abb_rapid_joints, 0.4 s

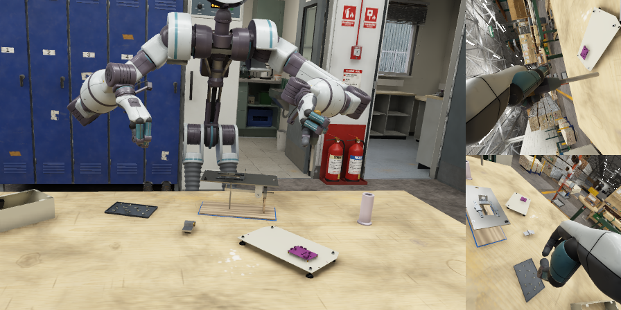R joints 29 49 -5 119 53 -78 8, 613 -336 213, -1 4 -100, 94 35 0, 0, tips 24 43 133, 27 70 136, 9 54 93. L joints 67 48 -60 115 -3 -69 1, 798 248 313, 64 65 -40, -73 68 -7, 0, tips 84 -118 98, 32 -51 98, 8 -47 76. Torso joints 518. Base. Camera 1966 -312 532, -95 20 -24, 19 98 6
T_ROB_R: MoveAbsJ [28.7,48.8,-5.5,119.4,53.5,-78.2,8.1], vmax, fine, tool0;
T_ROB_R: g_MoveTo 0.0;
T_ROB_R: Set_thumb [24.1,43.2,133.5];
T_ROB_R: Set_index [27.1,70.5,135.5];
T_ROB_R: Set_middle [8.5,54.3,92.9];
T_ROB_L: MoveAbsJ [66.8,47.5,-59.5,115.0,-3.5,-69.2,1.2], vmax, fine, tool0;
T_ROB_L: g_MoveTo 0.0;
T_ROB_L: Set_thumb [84.0,-118.2,97.8];
T_ROB_L: Set_index [31.5,-51.2,98.3];
T_ROB_L: Set_middle [7.6,-47.1,76.4];
Set_torso [518.2];
Set_base [0.0,0.0,0.0];

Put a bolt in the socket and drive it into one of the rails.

T_ROB_R: MoveAbsJ [25.4,47.2,-4.3,117.0,49.4,-75.3,9.7], vmax, fine, tool0;
T_ROB_R: Set_thumb [24.2,45.8,132.9];
T_ROB_R: Set_index [27.3,71.2,134.8];
T_ROB_R: Set_middle [8.6,54.3,92.7];
T_ROB_L: MoveAbsJ [69.8,39.0,-61.7,114.9,-4.2,-74.8,-0.6], vmax, fine, tool0;
T_ROB_L: Set_thumb [83.5,-118.0,98.4];
T_ROB_L: Set_index [31.9,-51.1,92.9];
T_ROB_L: Set_middle [7.4,-49.7,72.1];
Set_base [0.1,0.0,0.0];
